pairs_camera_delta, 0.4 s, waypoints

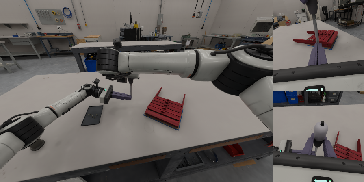R -29 -80 495, 17 -2 99, 98 12 -17, 29. L -42 41 570, 98 17 9, -3 57 -82, 2. Base. Camera 447, 0 -82 -57

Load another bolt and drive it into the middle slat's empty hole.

R: position x=-1 y=-2 z=+3 rotation rx=-0.4 ry=+0.2 rz=-0.2 grip=-10 | L: position x=+0 y=-1 z=-1 rotation rx=-0.1 ry=+0.2 rz=-0.4 grip=-2 | base forward=+0 left=+0 turn_left=+0.0
